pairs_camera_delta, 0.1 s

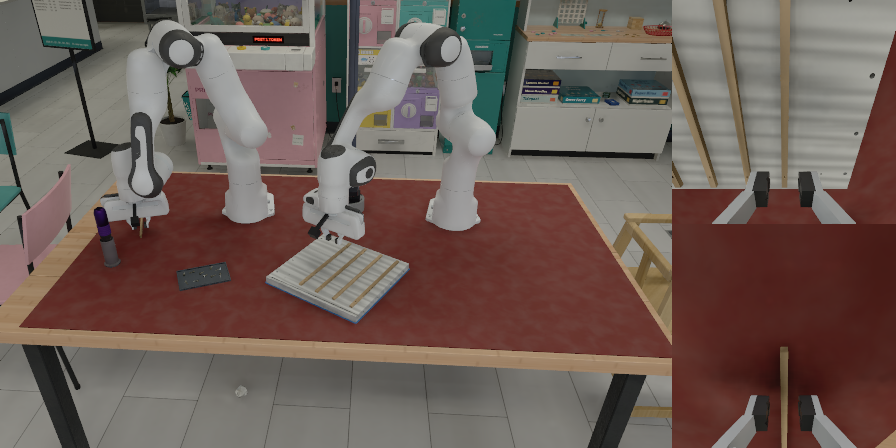R -655 3 1839, 0 86 52, -97 13 -22, 24. L -8 42 1640, 0 86 51, -82 -29 49, 24. Camera 973, 0 -86 -51

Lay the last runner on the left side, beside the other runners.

R: position x=+0 y=+6 z=+5 rotation rx=-0.1 ry=+0.0 rz=+0.0 | L: position x=+0 y=+0 z=+0
